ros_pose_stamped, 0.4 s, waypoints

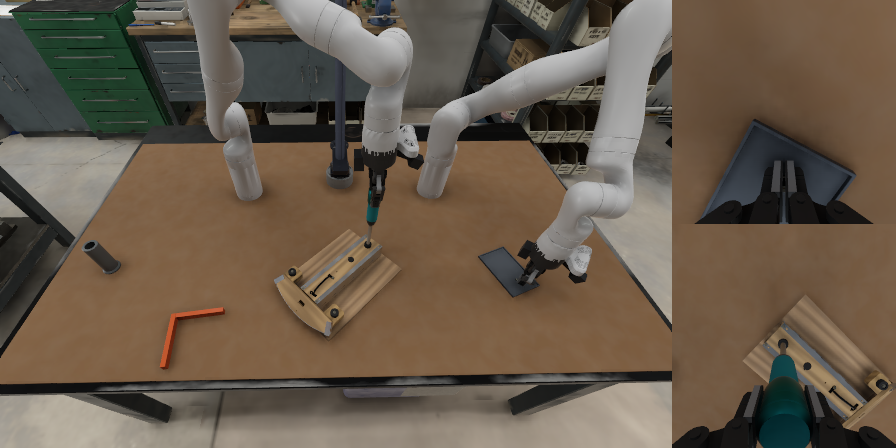R 346 74 260, 1 3 -100, 100 -5 1, 34. L 452 507 28, 0 0 -100, 77 -64 0, 2. Camera 879 -33 772, -65 1 -76, 2 100 0
right_pose: {position: {x: 0.3461, y: 0.0737, z: 0.2604}, orientation: {x: -0.724, y: -0.690, z: -0.014, w: 0.008}}
right_gripper: {position: 0.0338}
left_pose: {position: {x: 0.4517, y: 0.5068, z: 0.0280}, orientation: {x: -0.906, y: -0.424, z: -0.001, w: 0.001}}
left_gripper: {position: 0.0018}

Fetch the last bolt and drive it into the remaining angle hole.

right_pose: {position: {x: 0.3459, y: 0.0731, z: 0.2486}, orientation: {x: -0.724, y: -0.689, z: -0.016, w: 0.009}}
right_gripper: {position: 0.0000}
left_pose: {position: {x: 0.4511, y: 0.5070, z: 0.0262}, orientation: {x: -0.906, y: -0.424, z: -0.001, w: 0.001}}
left_gripper: {position: 0.0000}
